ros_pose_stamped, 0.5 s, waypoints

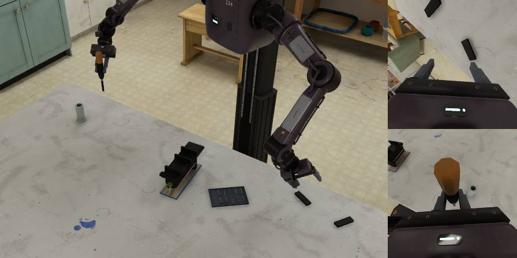R 465 -471 239, 54 54 -64, 71 -71 0, 28. L 155 543 103, -57 21 -80, 53 -65 -55, 90. Base. Camera 1302 1258 1332, -50 -62 -61, -78 62 1
right_pose: {position: {x: 0.4648, y: -0.4707, z: 0.2392}, orientation: {x: -0.837, y: -0.346, z: -0.392, w: 0.161}}
right_gripper: {position: 0.0277}
left_pose: {position: {x: 0.1548, y: 0.5433, z: 0.1035}, orientation: {x: -0.876, y: -0.362, z: 0.236, w: 0.215}}
left_gripper: {position: 0.0895}
base: {forward: 0.0000, left: 0.0000, turn_left: 0.000}

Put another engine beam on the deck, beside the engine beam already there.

right_pose: {position: {x: 0.4648, y: -0.4709, z: 0.2398}, orientation: {x: -0.837, y: -0.346, z: -0.392, w: 0.161}}
right_gripper: {position: 0.0004}
left_pose: {position: {x: 0.1553, y: 0.5401, z: 0.0597}, orientation: {x: -0.930, y: -0.038, z: 0.356, w: 0.089}}
base: {forward: 0.0000, left: -0.0001, turn_left: -0.001}
